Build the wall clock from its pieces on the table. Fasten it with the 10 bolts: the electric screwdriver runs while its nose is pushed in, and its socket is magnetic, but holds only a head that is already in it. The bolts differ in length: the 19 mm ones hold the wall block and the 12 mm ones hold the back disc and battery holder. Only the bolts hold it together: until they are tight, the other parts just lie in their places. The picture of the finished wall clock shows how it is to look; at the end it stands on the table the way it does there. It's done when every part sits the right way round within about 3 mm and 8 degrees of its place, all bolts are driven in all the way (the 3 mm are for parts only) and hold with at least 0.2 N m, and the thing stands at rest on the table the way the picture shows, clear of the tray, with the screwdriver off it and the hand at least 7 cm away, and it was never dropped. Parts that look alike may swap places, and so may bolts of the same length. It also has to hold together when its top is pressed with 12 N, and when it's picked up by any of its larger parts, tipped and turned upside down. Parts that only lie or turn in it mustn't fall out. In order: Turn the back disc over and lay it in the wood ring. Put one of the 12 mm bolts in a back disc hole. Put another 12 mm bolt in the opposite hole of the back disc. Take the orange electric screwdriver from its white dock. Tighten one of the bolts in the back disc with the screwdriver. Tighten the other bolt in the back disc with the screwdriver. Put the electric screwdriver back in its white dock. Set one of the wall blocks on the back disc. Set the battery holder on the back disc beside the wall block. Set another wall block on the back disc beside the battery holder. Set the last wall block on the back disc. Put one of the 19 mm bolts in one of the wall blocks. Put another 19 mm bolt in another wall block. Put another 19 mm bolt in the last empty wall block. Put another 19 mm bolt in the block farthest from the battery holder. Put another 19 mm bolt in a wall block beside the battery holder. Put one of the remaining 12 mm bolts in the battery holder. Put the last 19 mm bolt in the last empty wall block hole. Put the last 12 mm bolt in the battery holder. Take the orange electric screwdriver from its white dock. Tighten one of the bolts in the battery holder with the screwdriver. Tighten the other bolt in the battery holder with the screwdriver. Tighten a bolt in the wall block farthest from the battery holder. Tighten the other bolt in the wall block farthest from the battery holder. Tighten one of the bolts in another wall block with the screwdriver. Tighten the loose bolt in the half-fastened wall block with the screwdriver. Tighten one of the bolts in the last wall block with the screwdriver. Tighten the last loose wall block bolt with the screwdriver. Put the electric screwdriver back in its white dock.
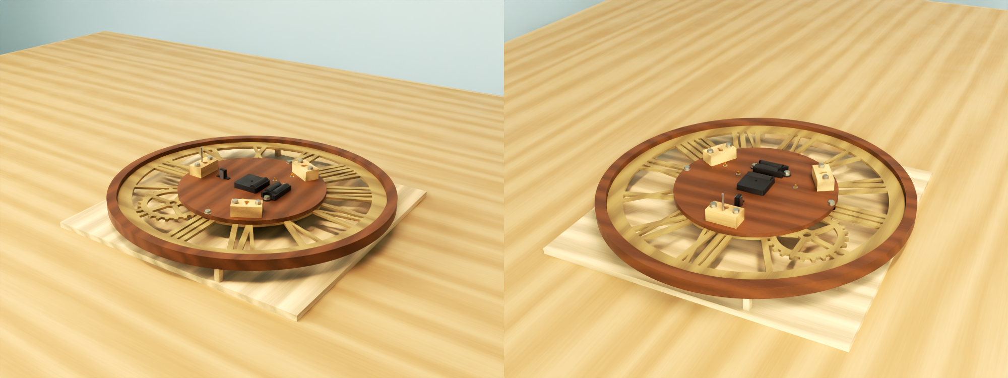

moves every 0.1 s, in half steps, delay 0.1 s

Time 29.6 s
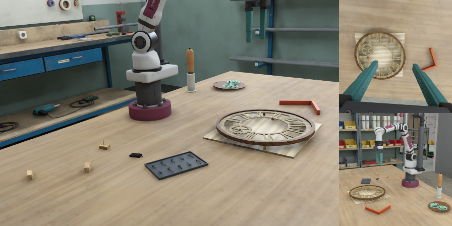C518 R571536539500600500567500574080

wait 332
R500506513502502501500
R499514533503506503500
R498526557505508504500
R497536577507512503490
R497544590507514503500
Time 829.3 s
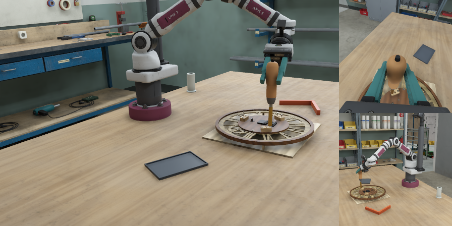C518 R569560487461553425411500546034

hold
hold
hold
hold
R500508500
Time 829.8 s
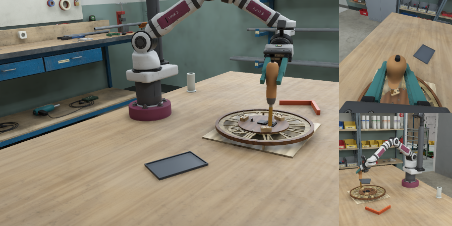C518 R569560488461553425411500546034

hold
hold
hold
R498508499
hold
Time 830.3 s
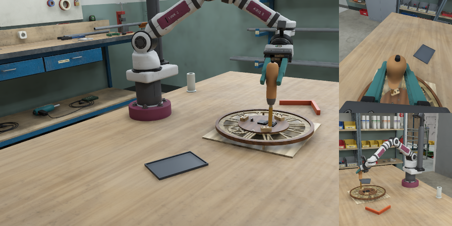C518 R569561488461553425411500546034

hold
hold
R500508500
hold
hold
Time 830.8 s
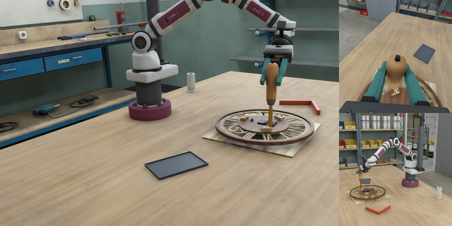C518 R569561487461553425411500546034

hold
R500508500
hold
hold
R498508499
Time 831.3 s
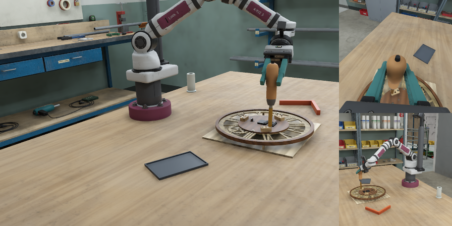C518 R569561488461553425411500546034

hold
R500508500
R500508500
hold
hold
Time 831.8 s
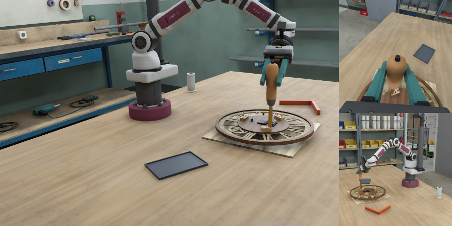C518 R569561488461553425411500546034

hold
R500508500
hold
R500508500
hold
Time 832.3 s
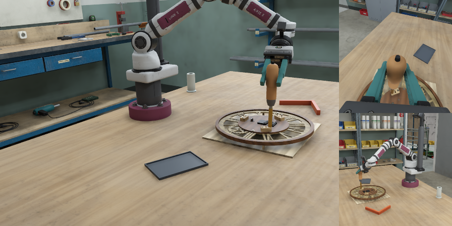C518 R569561488461553425411500546034

R498508499
hold
hold
hold
R500508500
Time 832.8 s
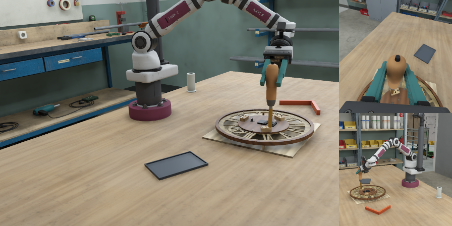C518 R569562487461553425411500546034

hold
hold
hold
hold
hold
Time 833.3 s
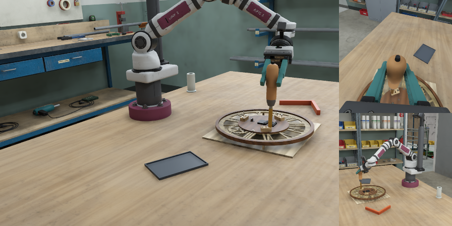C518 R569562488461553425411500546034

hold
hold
hold
hold
hold
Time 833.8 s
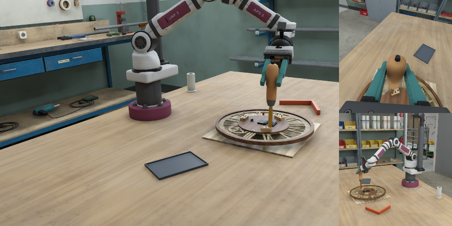C518 R569561488461553425411500546034

hold
R499504502498500499500
R499498504496500499500
R500494510491500498500
R498496519484500497500
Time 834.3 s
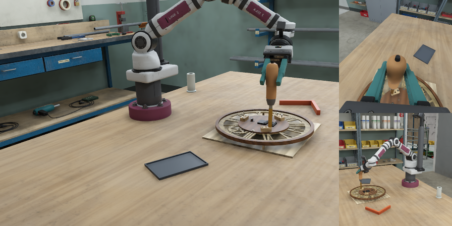C518 R569561488461551424411501546034

R498498524480500499500
R499500527477500500500
R499502530477502500500
R499502530477502497500
R497504529480502496500
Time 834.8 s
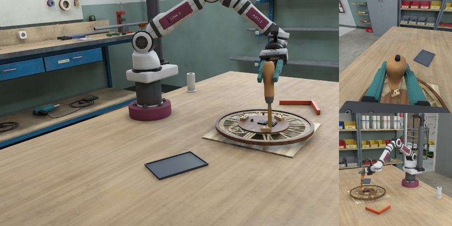C518 R569560495461535415411511545034

R498506524481500498500
R499504520484500497500
R499500514490500497500
R501494508494500498500
R502482504
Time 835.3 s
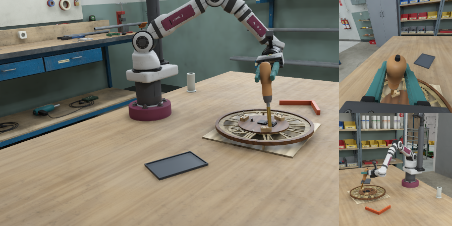C518 R568560500462523410411518542034

R500478503
hold
hold
hold
hold
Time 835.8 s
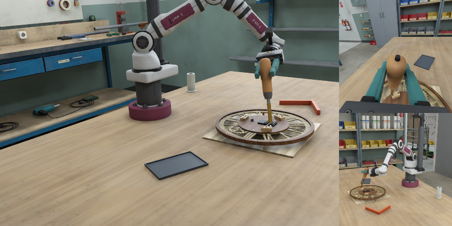C518 R568558501462523410411519542034

hold
hold
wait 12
R503498500
R512490504507500501500
R524482512514500501500
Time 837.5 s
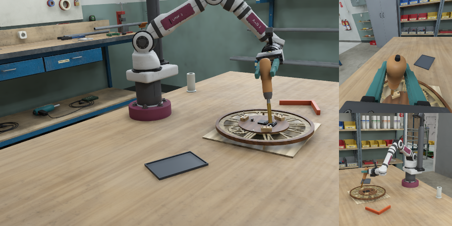C518 R569558501462523410411519542034

R539472519523500500500
R549466522530500501500
R554462523533500501500
R553462520530500501500
R541470515523500500500
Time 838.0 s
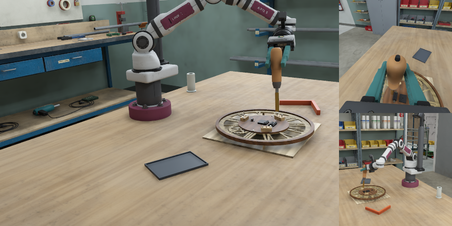C518 R579551506460542418412507546034

R528480510516498500500
R516490505
R507496501
hold
hold
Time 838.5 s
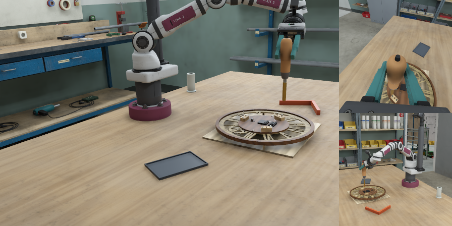C518 R585546508461552424411501546034

hold
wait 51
R499504502
R499510502
R499516502
R499516502
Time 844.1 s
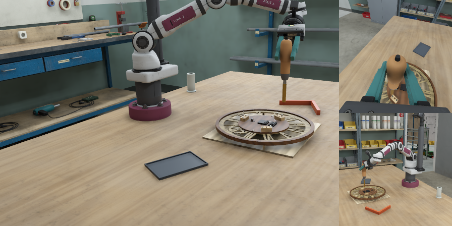C518 R585548508461551424411501546034

R499516502
R499518502
R499518502
R499516502
R499516502
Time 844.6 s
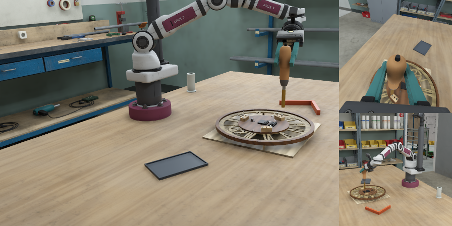C518 R585552508461551424411501546034

R497518500
R497518500
R499516502
R499512502
hold
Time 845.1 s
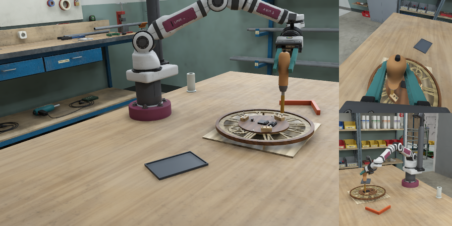C518 R584557508461551424411501546034

hold
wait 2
R502498501
hold
R502496501
hold
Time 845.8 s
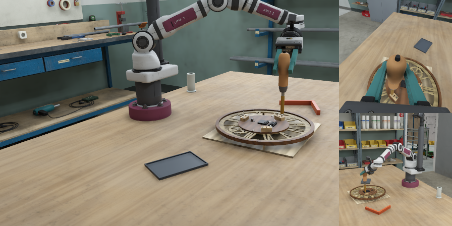C518 R584557509461552424411501546034

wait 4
R500502500
R500506500
R500508500
R502508501
R502508501
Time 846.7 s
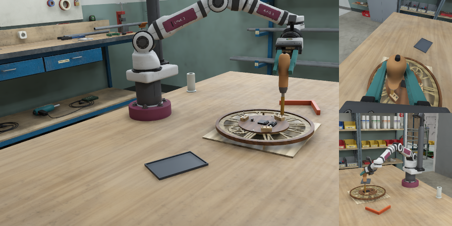C518 R585558509461551424411501546034

R499510502
hold
hold
R500508500
hold
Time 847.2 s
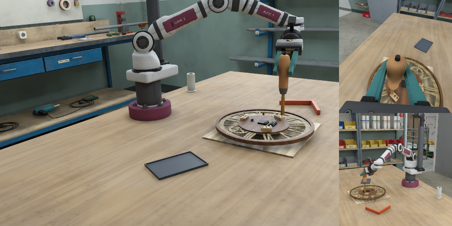C518 R585559509461551423411502546034

hold
hold
R499506502
hold
R502506501
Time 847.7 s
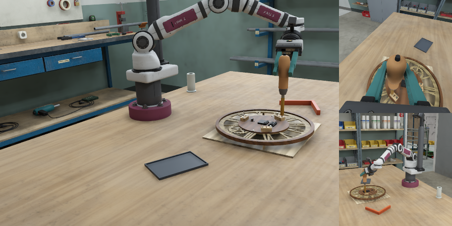C518 R585559509461551423411501546034

R502508501
hold
hold
R500506500
hold
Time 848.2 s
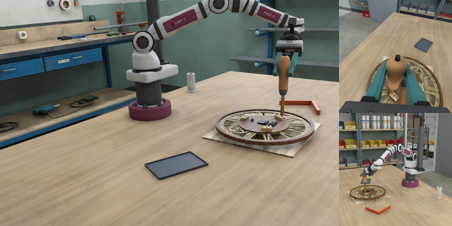C518 R585560509461551423411501546034

R499508502
hold
hold
R500506500503502500500
R500508500
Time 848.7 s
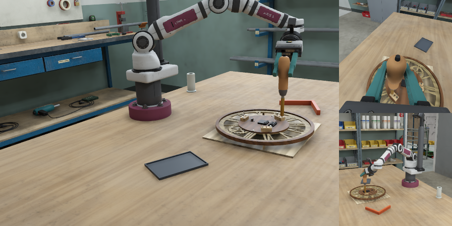C518 R584560509461551423411502546034

hold
hold
hold
hold
R500508503
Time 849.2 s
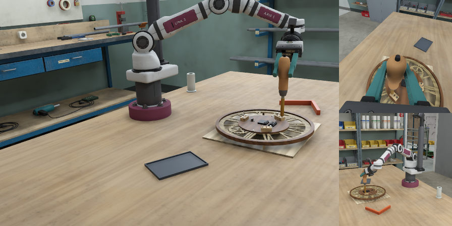C518 R585560509460551424412501547034

hold
hold
hold
R500508500
hold
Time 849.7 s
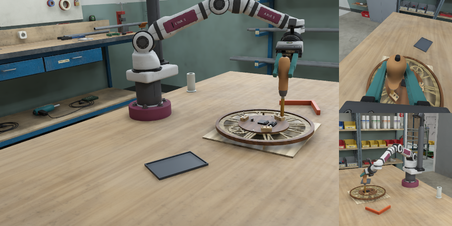C518 R585561509460551424412501547034

hold
hold
hold
hold
hold
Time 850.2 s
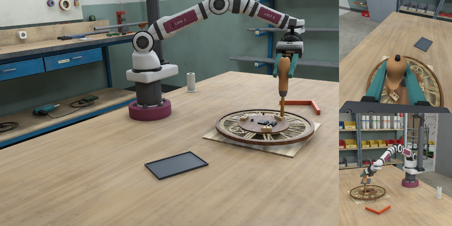C518 R585561509460551424412501547034

hold
hold
hold
R499508502
hold
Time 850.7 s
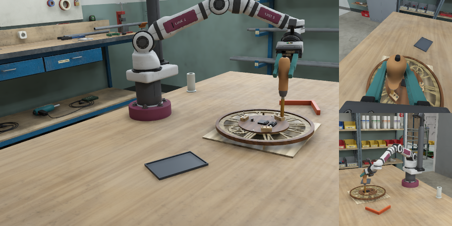C518 R585561509460551424412501547034

hold
hold
hold
hold
hold
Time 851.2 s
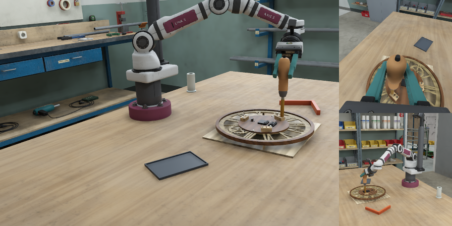C518 R584561509460551424412501547034

R502508501
hold
hold
hold
R499506502
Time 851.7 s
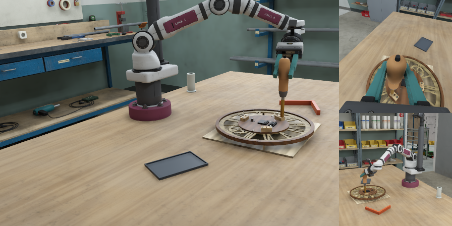C518 R585561509460551424411501546034

hold
hold
hold
hold
R499508502
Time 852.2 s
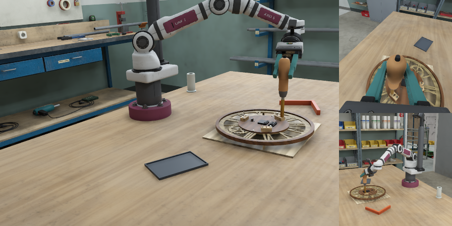C518 R585561509460551424412501547034

hold
hold
hold
hold
hold
R500506503
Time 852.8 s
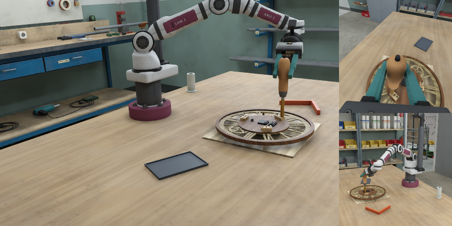C518 R585561509460551424412501547034

R499498504498500499500
R500492510494500498500
R499494517488500498500
R500498526483500499500
R499500530480500499500
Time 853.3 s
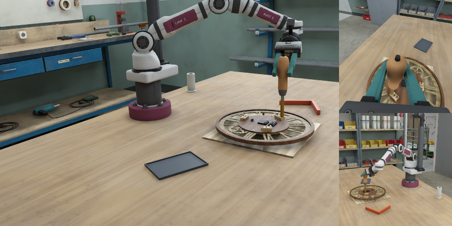C518 R584560511461547421411504546034

R499500530478502498500
R497502529478502498500
R497502529478502498500
R499504527481500498500
R500504523484500497500
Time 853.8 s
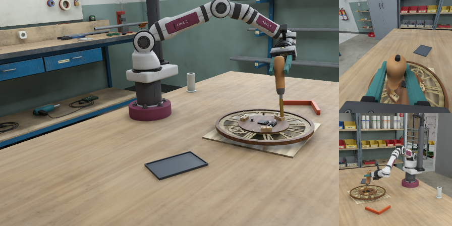C518 R584560518461529413412515544034

R499500517488500498500
R500494510
R501484506498500499500
R502480501
R500484500
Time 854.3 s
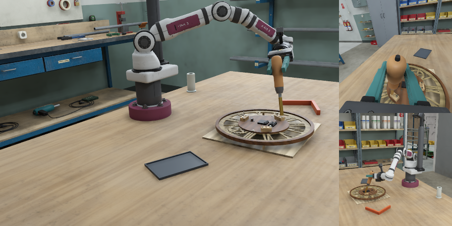C518 R584559522462522410412520543034

hold
hold
hold
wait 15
R500496497504500501500
R499490492509500502500
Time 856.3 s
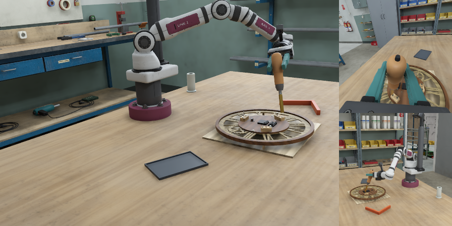C518 R584557522462521410412520543034

R498482486516500503500
R498476483522500502500
R498472480527498501500
R499468479530498501500
R498468478527498501500
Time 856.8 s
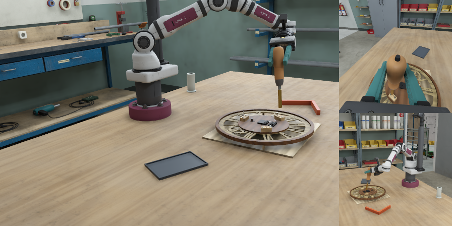C518 R583552518461538416411510545034

R497470482524500502500
R497478485519500502500
R499484489512500502500
hold
hold
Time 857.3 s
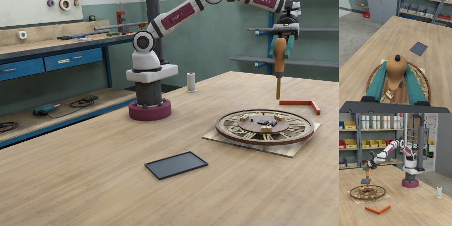C518 R583546514461551424411500546034

R500498500500498500500
hold
hold
hold
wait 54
R500504500502502501500
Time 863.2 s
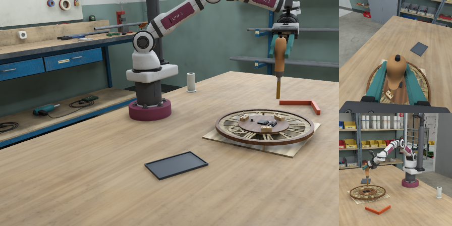C518 R583546514462551423411500545034

R500512500
R500516500500500500500
R500516500
R500518500
R500518500
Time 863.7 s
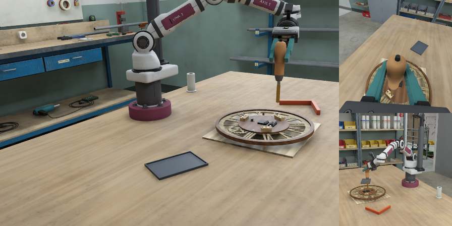C518 R583550514461551424411500545034

R499518502
R499516502
R500516500
R500516500
R500516500
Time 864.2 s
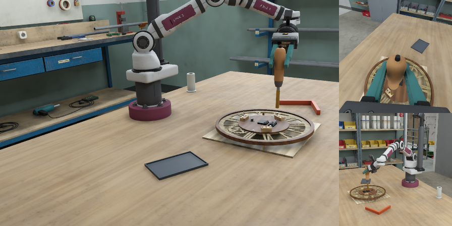C518 R583555514461551424411500545034

R500516500
R498512499
hold
R500500500
hold
hold
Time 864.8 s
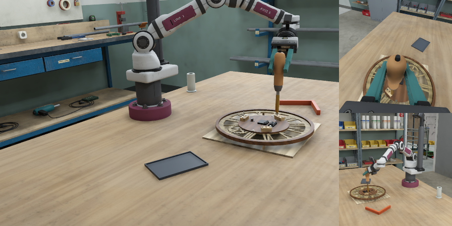C518 R582558513461552424411500545034

hold
hold
R501498498
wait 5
R500500500
R500504500
R500506500
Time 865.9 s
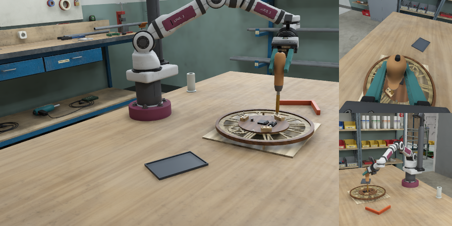C518 R583558513461552424411500545034

R502504501
R502502501
hold
hold
hold
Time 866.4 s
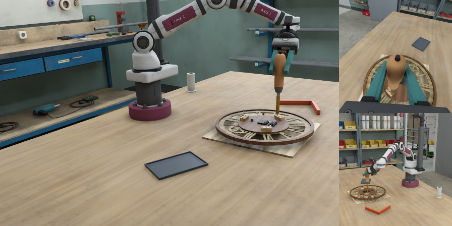C518 R583559513461551424411500545034

hold
R499500502
R499504502
R500508500
R500510500
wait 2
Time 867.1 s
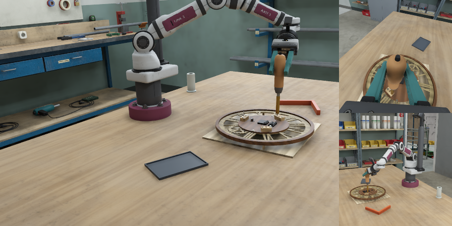C518 R583559513461551424411500545034

hold
R498506499
R498508499
hold
hold
